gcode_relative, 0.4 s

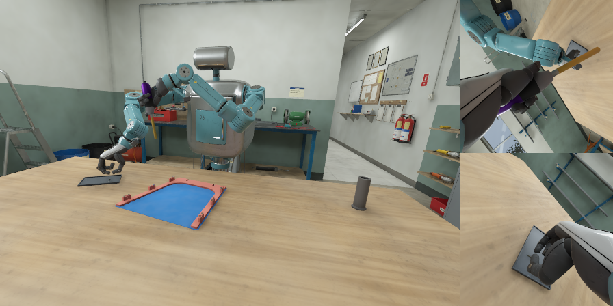R 632 -198 32, 8 4 -100, 64 -77 2, 0, tips 17 37 106, 18 57 108, 6 44 74. L 608 -61 330, 88 -24 -41, 37 89 27, 0, tips 65 -96 79, 21 -32 77, 5 -28 64. Base. Camera 1191 588 353, -89 -39 -24, -41 91 4

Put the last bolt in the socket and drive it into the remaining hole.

T1 G91 G1 X2.4 Y-11.8 Z-22.7 A0.0 B0.1 C2.8 S0.0
